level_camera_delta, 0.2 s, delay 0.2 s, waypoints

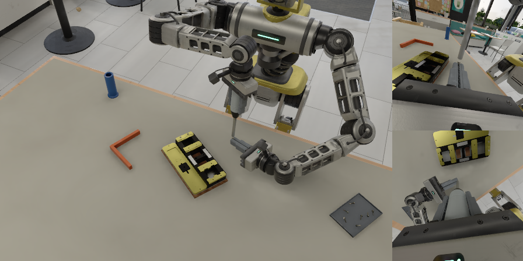R 128 765 813, 0 100 0, -55 0 83, 38. L 135 931 805, -68 12 72, 73 0 69, 2. Base. Camera 1799, 0 74 68, 100 0 0

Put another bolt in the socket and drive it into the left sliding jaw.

R500505500501500500490 L501500500500500500498 B500500500
